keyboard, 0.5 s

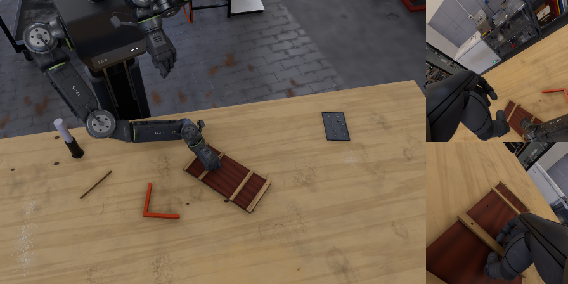R 0 1180 667, 0 100 0, 81 0 -58, 11, tips 15 23 91, 15 56 92, 5 36 62, -8 34 55, -18 33 50. L -140 691 684, 0 100 0, -51 0 86, 11, tips 14 -23 90, 14 -56 92, 5 -36 62, -9 -34 55, -18 -33 50. Base. Camera 1200, 1 84 55, 100 -1 0

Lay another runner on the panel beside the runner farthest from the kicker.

R> d2 f4 s1
